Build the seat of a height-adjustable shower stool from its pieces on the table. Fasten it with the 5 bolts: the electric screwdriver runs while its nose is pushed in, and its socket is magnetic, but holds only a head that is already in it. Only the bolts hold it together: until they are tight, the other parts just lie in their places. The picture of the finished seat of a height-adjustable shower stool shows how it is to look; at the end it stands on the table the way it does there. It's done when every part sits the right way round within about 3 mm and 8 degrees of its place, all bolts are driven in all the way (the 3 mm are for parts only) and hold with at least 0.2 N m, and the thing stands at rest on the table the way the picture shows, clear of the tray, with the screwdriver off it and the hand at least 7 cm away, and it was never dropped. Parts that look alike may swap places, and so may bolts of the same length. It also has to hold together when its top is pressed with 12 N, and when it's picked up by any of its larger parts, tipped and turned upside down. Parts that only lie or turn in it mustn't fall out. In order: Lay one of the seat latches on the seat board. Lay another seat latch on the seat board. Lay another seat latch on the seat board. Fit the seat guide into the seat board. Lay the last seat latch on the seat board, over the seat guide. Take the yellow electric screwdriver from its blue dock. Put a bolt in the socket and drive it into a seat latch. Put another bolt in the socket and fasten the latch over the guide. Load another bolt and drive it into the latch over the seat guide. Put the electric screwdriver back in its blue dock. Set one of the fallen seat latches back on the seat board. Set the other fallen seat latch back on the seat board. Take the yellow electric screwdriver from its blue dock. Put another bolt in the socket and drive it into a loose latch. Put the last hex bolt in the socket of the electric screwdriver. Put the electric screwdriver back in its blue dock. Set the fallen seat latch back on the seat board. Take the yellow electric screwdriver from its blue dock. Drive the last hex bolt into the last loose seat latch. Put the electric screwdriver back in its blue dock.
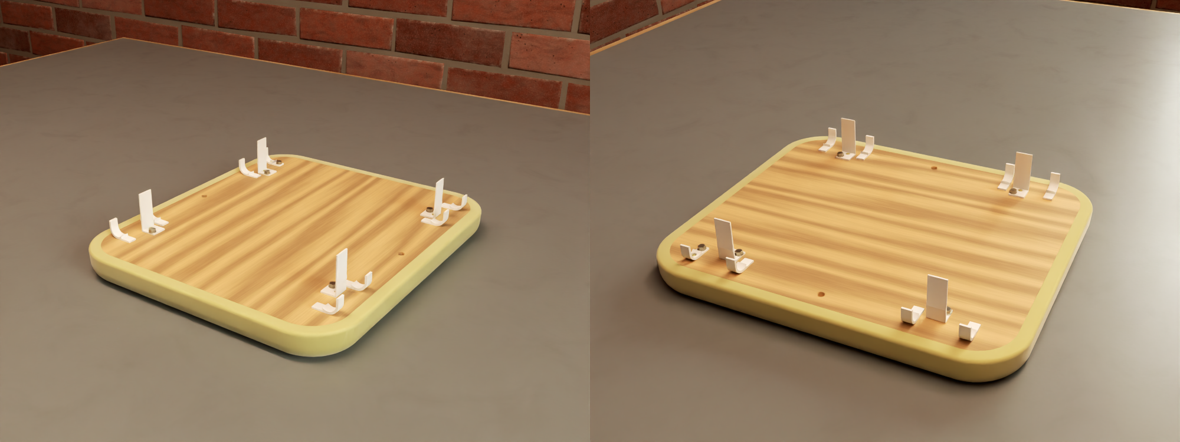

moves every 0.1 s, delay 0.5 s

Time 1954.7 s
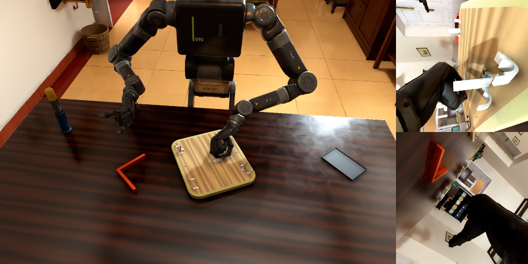C542 R414694472428501430570508429071t515488623i516605623m506543574r490540566l479539560e401688593 L523725455508563423596515522000t518462606i519449608m507456572r490460564l479461557e612687528

L501492500m500500497r500499498l500499498
L501486500501500500500m500500497r500499498
L500486499504500501500l500499499
L500490498507500502500m500499498r499499499l500499499
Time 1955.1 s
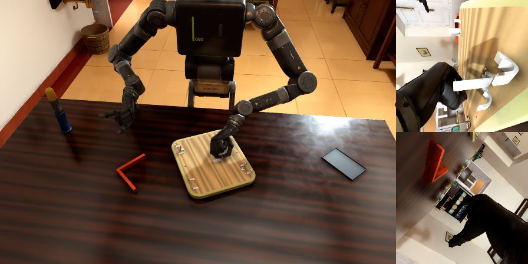C542 R414694472428501430570508429071t515488623i516605623m506543574r490540566l479539560e401688593 L523725455508563423596515522000t518462606i519449608m507456568r490460560l479461554e612687528

L501494498512500503500
L501497498516500504500r500499499l500499499
L501498498518500505500r500499499
L501498498518500505500r500498499
